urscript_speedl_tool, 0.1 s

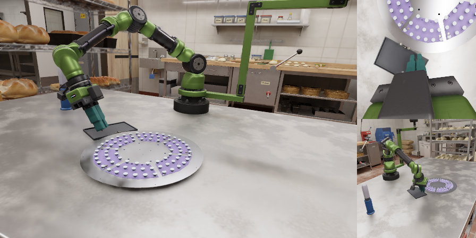R -225 226 607, 44 89 -9, -20 0 -98, 6. Camera 263, 2 30 95, 100 -5 0

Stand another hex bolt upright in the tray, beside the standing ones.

speedl(in_tool([0.008, 0.017, 0.009, -0.69, -0.36, 1.53]), a=5)
rq_move(235)
